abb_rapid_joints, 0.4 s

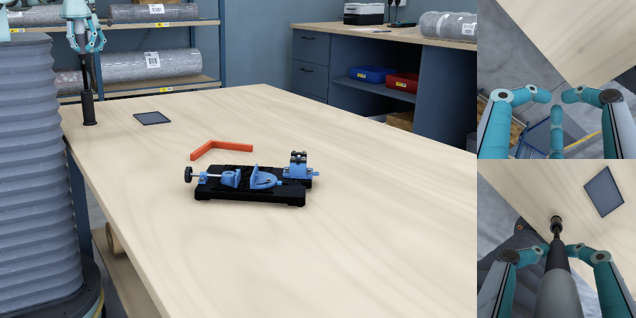R joints 112 0 -97 117 -101 88 -22, 311 80 258, 3 2 -100, 34 -94 -1, 20, tips 0 -20 146, 16 11 146, -14 7 145. L joints 74 73 -69 115 -133 120 -100, 403 402 198, -1 0 -100, -17 -99 0, 17, tips 0 16 133, 15 -9 133, -14 -8 133. Torso joints 366. Base. Camera 53 -1544 438, 43 84 -34, 89 -46 -1
T_ROB_R: MoveAbsJ [111.7,0.1,-96.9,117.2,-101.2,87.6,-21.8], vmax, fine, tool0;
T_ROB_R: g_MoveTo 20.4;
T_ROB_R: Set_thumb [0.0,-19.7,145.6];
T_ROB_R: Set_index [15.6,11.1,145.6];
T_ROB_R: Set_middle [-14.1,7.1,144.8];
T_ROB_L: MoveAbsJ [73.6,72.9,-68.5,115.0,-133.1,120.2,-99.9], vmax, fine, tool0;
T_ROB_L: g_MoveTo 16.6;
T_ROB_L: Set_thumb [0.0,16.1,132.6];
T_ROB_L: Set_index [14.5,-8.6,132.7];
T_ROB_L: Set_middle [-13.9,-7.8,132.6];
Set_torso [366.3];
Set_base [0.0,0.0,0.0];

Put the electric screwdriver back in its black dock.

T_ROB_R: MoveAbsJ [105.2,-1.8,-103.4,118.7,-109.0,83.1,-16.0], vmax, fine, tool0;
T_ROB_R: g_MoveTo 5.4;
T_ROB_R: Set_thumb [0.0,4.5,131.5];
T_ROB_R: Set_index [-12.8,-10.5,122.6];
T_ROB_R: Set_middle [14.0,-8.5,124.1];
T_ROB_L: g_MoveTo 16.5;
T_ROB_L: Set_thumb [0.0,16.3,132.7];
T_ROB_L: Set_index [14.6,-8.7,132.6];
T_ROB_L: Set_middle [-13.6,-8.0,132.8];
Set_base [0.0,0.1,0.0];
